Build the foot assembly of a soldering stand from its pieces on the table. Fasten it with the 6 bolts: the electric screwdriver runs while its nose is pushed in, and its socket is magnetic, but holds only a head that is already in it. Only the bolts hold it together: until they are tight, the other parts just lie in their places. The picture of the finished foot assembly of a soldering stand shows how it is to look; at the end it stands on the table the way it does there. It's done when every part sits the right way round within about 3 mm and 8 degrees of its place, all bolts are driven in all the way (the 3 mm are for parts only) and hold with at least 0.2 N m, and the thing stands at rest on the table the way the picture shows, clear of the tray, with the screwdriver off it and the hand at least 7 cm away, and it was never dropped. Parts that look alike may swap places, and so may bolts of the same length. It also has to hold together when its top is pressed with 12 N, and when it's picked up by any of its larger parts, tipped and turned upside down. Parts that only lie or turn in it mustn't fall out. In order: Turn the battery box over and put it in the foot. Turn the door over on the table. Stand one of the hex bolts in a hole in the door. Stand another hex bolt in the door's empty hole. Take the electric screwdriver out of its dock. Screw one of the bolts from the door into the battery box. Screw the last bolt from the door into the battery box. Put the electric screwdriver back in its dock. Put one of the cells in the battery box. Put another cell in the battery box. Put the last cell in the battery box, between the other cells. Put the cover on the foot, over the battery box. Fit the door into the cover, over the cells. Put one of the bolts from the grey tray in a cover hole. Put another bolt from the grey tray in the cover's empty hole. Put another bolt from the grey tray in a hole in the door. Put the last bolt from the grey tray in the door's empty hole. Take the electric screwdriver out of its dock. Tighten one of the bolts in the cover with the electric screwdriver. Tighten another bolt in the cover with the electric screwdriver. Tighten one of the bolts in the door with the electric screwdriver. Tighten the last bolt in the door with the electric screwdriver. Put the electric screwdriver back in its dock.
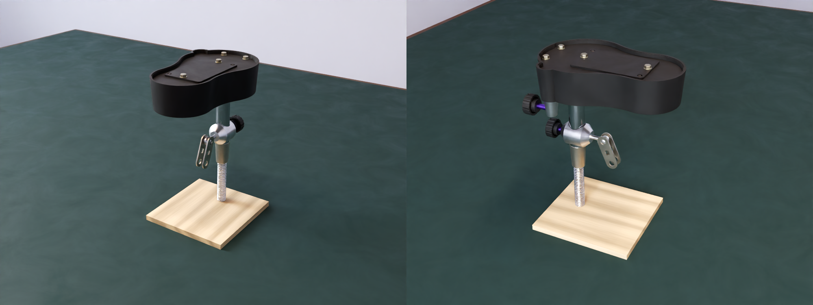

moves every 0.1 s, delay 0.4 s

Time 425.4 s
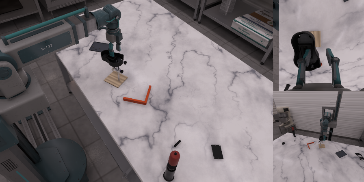C550 R466696491501600499556501583047e447637476

R499501499
hold
R499501499
hold
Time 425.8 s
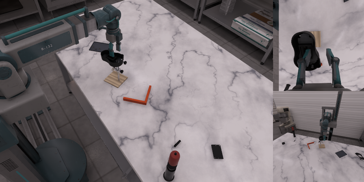C550 R466696491501600498556501583047e447637476

R499500498
hold
R499501499
hold
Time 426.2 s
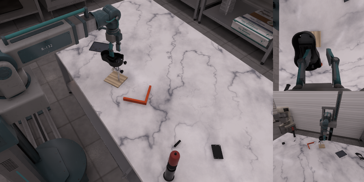C550 R466696491501600498555501583047e446637475

R500501500
R501501501
hold
hold
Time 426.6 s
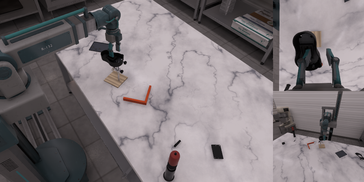C550 R465696490501600498555501583047e446637475

R501501501
hold
R501500502
hold
